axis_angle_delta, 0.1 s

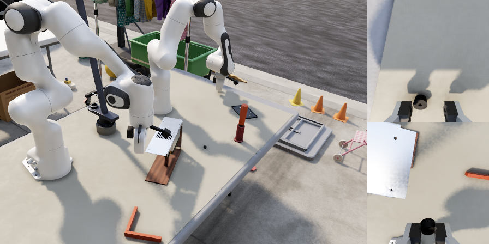R 432 -205 218, 1 0 -100, 60 -80 1, 14. L 214 780 25, 0 0 -100, 38 -92 0, 34. Camera 1164 -1007 1012, -48 70 -53, 80 59 6

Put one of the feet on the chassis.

right position: -0.7 4.1 -0.3; rotation: 0.28 0.87 0.39 0.5; gripper: 0.0
left position: 0.0 0.0 0.0
